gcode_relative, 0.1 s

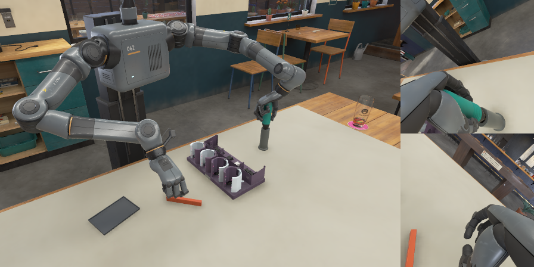R 541 -260 113, 0 0 -100, 98 -18 0, 2, tips 18 33 107, 25 60 109, 6 44 74, -13 40 66. L 546 316 162, 12 -1 -99, 90 42 10, 28, tips 18 -25 123, 26 -70 124, 6 -69 124, -14 -43 56. Base. Camera 1042 -695 731, -57 64 -51, 75 66 -1

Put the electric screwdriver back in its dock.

T1 G91 G1 X0.0 Y0.0 Z0.0 A0.0 B0.0 C0.0 S1.7
T2 G91 G1 X-0.1 Y0.1 Z-2.3 A0.0 B0.0 C0.0 S12.4
T2 M100 (middle) 0.0 0.0 0.9
